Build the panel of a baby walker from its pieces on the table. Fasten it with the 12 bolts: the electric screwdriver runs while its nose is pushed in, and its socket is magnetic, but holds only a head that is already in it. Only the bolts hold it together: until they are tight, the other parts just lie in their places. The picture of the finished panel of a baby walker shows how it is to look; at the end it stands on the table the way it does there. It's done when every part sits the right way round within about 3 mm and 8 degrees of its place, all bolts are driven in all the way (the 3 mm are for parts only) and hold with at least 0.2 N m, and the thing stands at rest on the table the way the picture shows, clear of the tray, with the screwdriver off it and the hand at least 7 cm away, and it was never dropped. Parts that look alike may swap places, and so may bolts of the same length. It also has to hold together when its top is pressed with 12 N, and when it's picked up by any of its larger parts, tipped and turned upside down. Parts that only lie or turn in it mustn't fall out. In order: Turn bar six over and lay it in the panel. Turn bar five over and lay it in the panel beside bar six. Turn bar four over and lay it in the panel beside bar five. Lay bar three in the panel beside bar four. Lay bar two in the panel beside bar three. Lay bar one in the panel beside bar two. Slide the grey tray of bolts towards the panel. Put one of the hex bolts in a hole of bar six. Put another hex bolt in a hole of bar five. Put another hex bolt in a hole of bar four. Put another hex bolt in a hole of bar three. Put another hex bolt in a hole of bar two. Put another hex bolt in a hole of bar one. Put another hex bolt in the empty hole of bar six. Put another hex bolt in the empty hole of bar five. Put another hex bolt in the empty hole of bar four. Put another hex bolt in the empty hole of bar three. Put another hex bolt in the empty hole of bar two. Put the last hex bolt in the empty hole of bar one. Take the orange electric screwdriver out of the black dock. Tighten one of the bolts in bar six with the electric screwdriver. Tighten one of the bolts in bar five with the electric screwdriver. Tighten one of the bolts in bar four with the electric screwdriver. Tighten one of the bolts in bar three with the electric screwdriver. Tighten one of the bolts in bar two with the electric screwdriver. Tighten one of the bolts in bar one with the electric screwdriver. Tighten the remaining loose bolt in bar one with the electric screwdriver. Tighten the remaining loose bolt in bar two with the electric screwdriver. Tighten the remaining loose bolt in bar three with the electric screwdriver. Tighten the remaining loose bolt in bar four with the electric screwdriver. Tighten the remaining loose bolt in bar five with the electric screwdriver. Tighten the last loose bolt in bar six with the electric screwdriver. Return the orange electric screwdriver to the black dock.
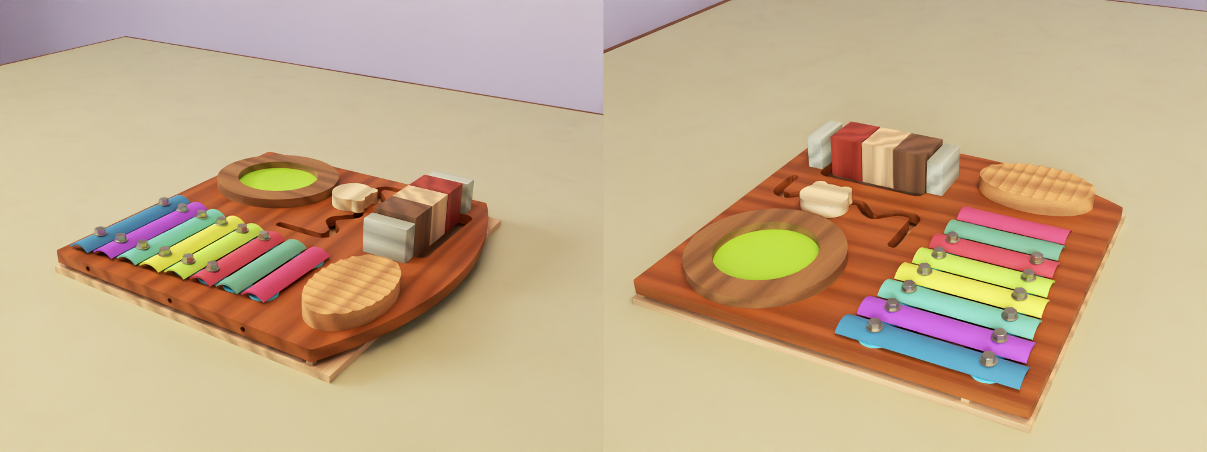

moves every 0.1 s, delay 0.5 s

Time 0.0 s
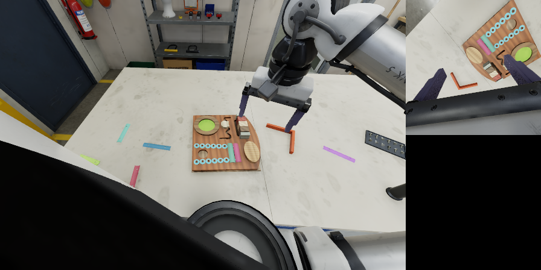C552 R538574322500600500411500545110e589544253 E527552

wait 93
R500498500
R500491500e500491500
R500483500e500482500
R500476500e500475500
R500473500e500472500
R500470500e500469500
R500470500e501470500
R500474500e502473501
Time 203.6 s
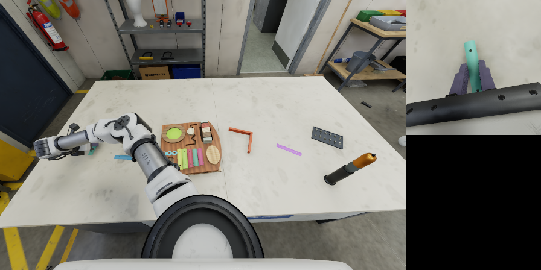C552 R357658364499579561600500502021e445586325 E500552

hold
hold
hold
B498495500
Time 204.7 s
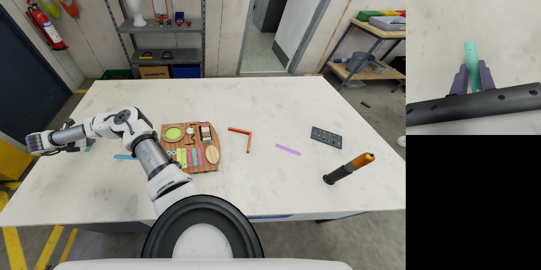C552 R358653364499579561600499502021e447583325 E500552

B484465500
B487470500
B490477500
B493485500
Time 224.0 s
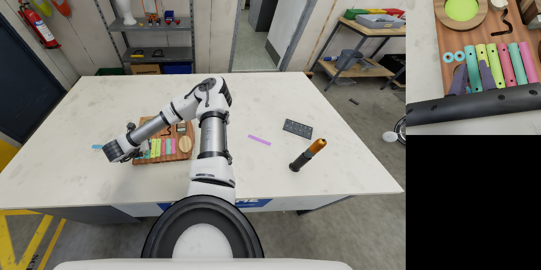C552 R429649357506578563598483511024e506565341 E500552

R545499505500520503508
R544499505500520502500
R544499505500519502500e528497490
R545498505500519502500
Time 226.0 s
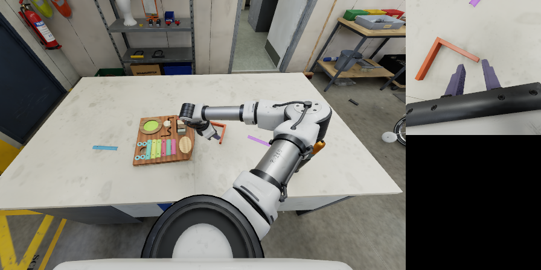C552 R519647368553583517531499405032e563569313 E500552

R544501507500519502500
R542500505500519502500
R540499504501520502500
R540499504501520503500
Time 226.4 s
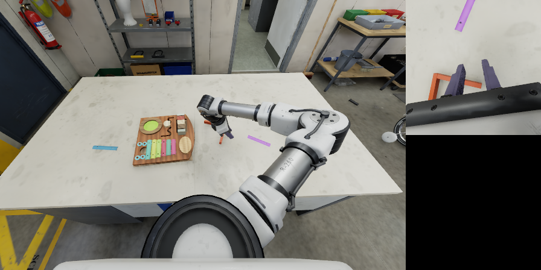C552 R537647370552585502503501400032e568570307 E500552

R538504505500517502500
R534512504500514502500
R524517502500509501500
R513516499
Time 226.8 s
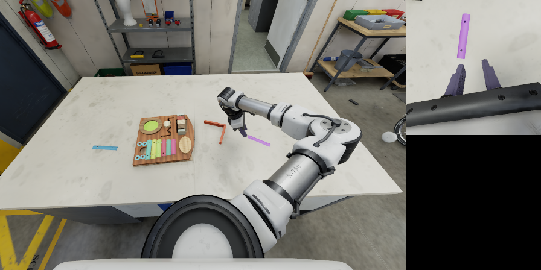C552 R555648372547587488475501403032e571572303 E500552

R505511498
hold
R500501500
hold
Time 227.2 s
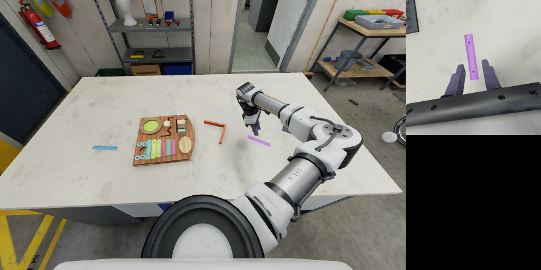C552 R570651373540589478452500412032e572576302 E500552

hold
R500500500
hold
hold
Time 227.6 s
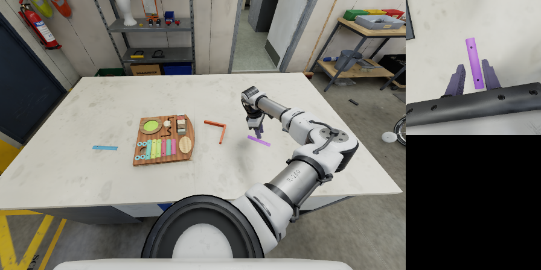C552 R572654373540589477451500413032e572577302 E500552

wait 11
R502504499
R504511497
R506517496500501500500
R507521497
R506520498
R503515499
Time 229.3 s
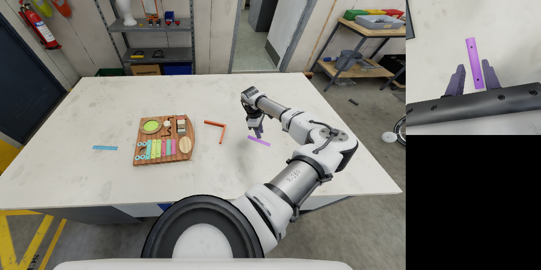C552 R572655373540589478451500413032e572578302 E500552

R500509500
hold
hold
R500500500500500500484
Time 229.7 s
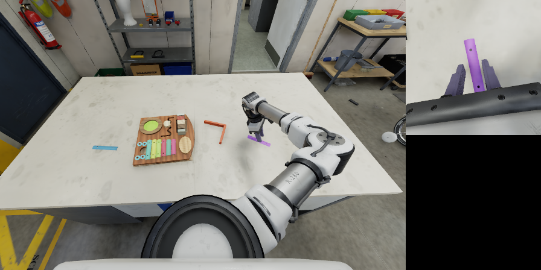C552 R575663371540589477451500413032e572582301 E500552

hold
hold
hold
hold
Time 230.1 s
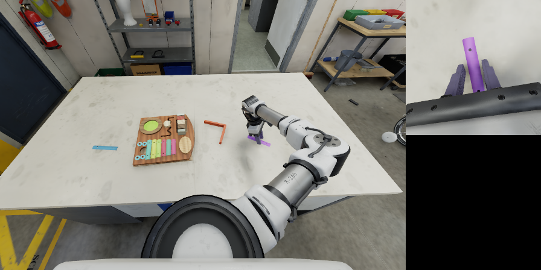C552 R575665371540589477451500413032e572583302 E500552

hold
hold
R500500500500500500495
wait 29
R500495500
R499487499
R495479499500498500500
R489474499500495500500
R478477498499490500500
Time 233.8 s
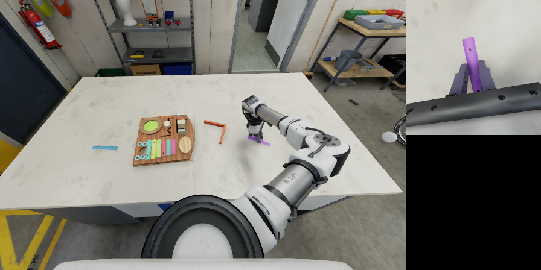C552 R575665371540589477451500413021e572583302 E500552

R467485496499485499500
R459492497498482499500
R456495497498481499500
R455498497498481499500
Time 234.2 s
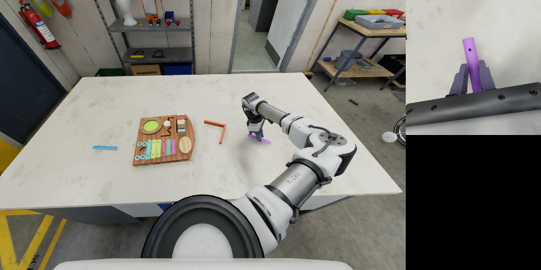C552 R572656371541589479455500411021e573578301 E500552

R455500496498481499500
R456501495498482499500
R457500494499482499500
R455499494499481500500
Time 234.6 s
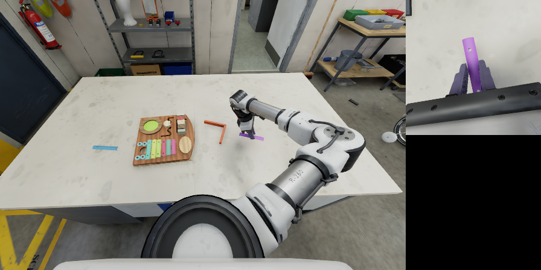C552 R557653370546588488476499403021e572574302 E500552

R453497496498481500500
R453497496498481499500
R453497496498481499500
R454498496498481499500
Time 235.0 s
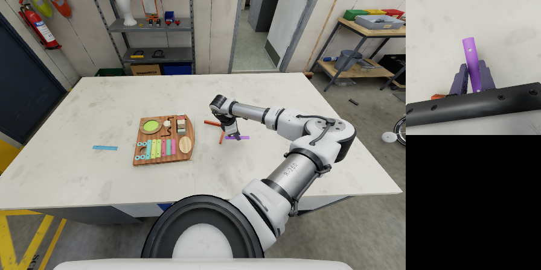C552 R538653368550587499503497400021e568572307 E500552

R455498497498481499500
R456498497499481499500
R455497496499481499500
R454498495499481499500
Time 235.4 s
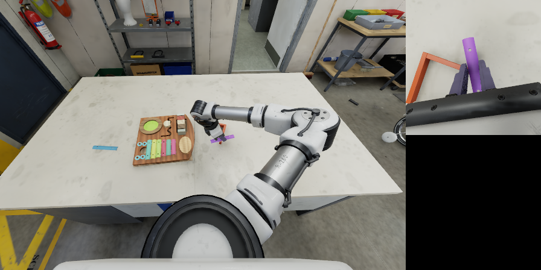C552 R519652366549586511531494405021e562571314 E500552

R452500494498481499500
R452500493498481499500
R452499494498481500500
R454498495499481500500
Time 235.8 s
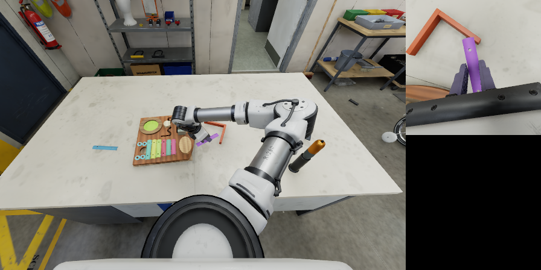C552 R500651365546586522555491417021e553570322 E500552

R454498496499481499500
R454498496498481499500
R453498496498481499500
R452498495499481499500
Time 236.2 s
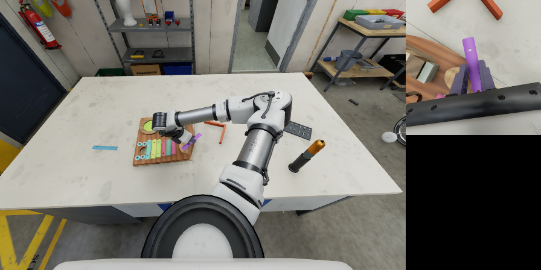C552 R480650362540586532576488436021e541570330 E500552

R452498494499481499500
R453499494498481500500
R453500495498481500500
R453500495499481499500
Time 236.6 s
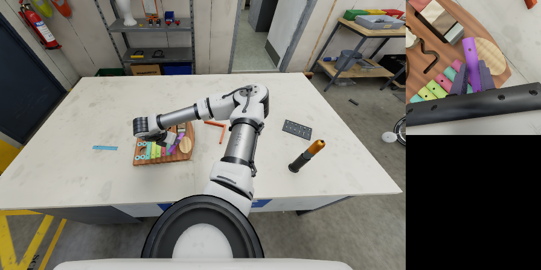C552 R460650361532586540590486459021e528570336 E500552

R453499494499481499500
R461503494499484500500
R471510496499488500500
R483515498499493500500
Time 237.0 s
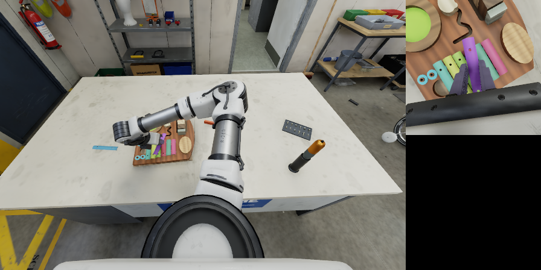C552 R440649358521587545598484486021e514570340 E500552

R493516500
R499511500500499500500
hold
hold
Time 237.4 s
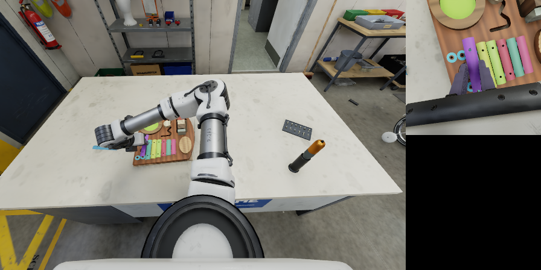C552 R424651356512587547598482509021e502572342 E500552

hold
hold
hold
hold
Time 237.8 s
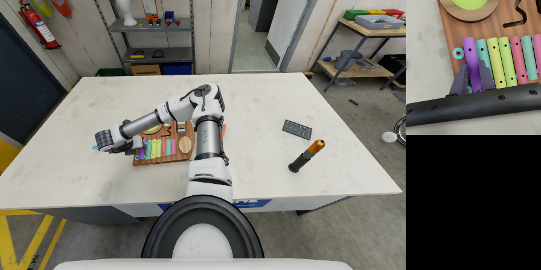C552 R422656356510587547598482512021e501574342 E500552

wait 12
R501502500
R501505501
R501507501501500500500
R501507500
R501506499
R500503500
hold
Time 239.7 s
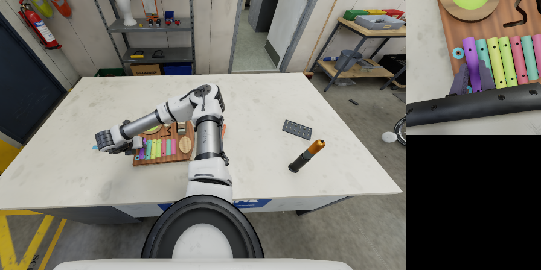C552 R422656356510587547598482512021e501575342 E500552

hold
R500500500
hold
hold
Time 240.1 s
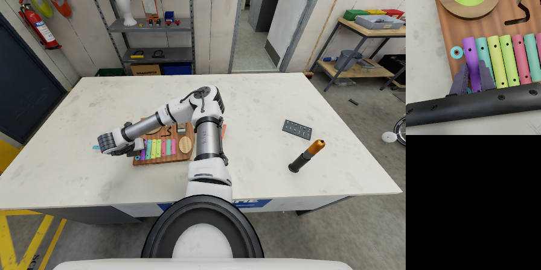C552 R422659356510587548598482511021e500576342 E500552

hold
hold
R499500500500500500515
R499500501500500500503
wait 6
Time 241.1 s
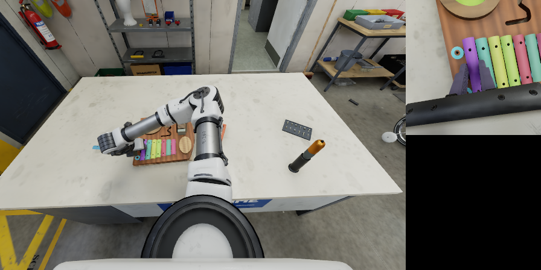C552 R422659357510587548598482511026e500576342 E500552

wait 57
R500496499
R499491499
R499484499
R499479499500499500500
R494480500500495501500
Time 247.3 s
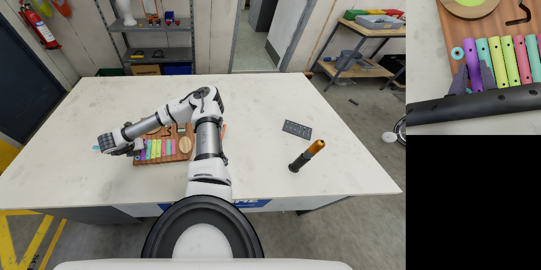C552 R422659357510587548598482511024e500576342 E500552

R487486502500489502500
R482492504500485503500
R479497504500483503508
R478499504500482504500
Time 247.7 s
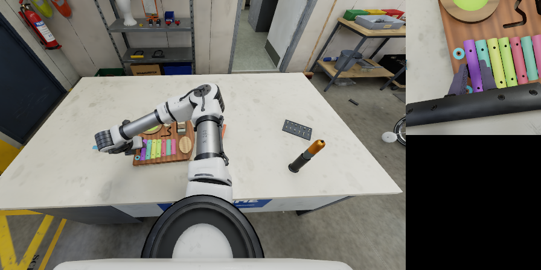C552 R422653356510587548598482512024e501573342 E500552

R478500504500482504500
R478500504500482504500
R478499503500482504500
R478499502500482504500
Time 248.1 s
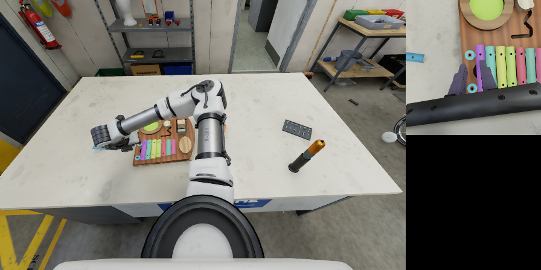C552 R415649357497587549594486530024e502570342 E500552

R479500501500482504500
R479500501500482504500
R480499502500482504500
R479499503500482504500
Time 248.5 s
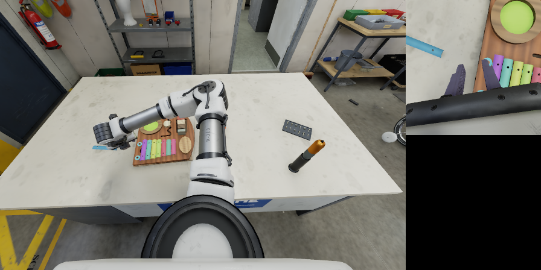C552 R406649359480587546584490554032e504571342 E500552

R477499502500482504500
R476500502500482504500
R477500501500481503500
R479500501499481503500
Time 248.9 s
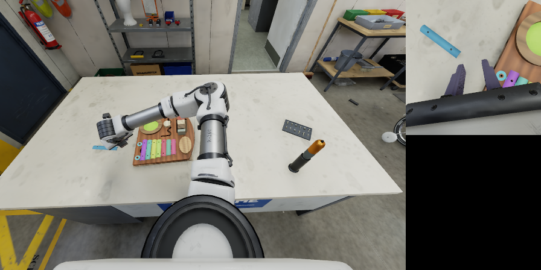C552 R396648360463585537565495576032e504573342 E500552

R480500500499482504500e493502500
R480500500500482504500
R480500500500482504500
R480502501500484504500
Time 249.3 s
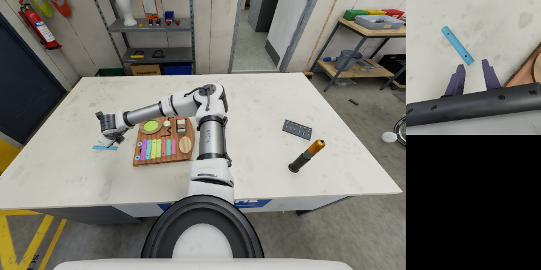C552 R387649360452583527545497589032e503574342 E500552

R481511501500487503500
R485515501500491502500
R490516500500495501500
R495510501
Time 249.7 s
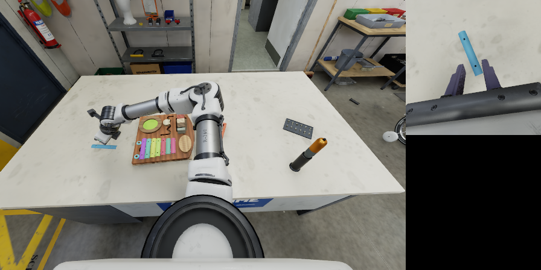C552 R379646360443581513521499598032e499574342 E500552

R498505500
hold
R500500500
hold
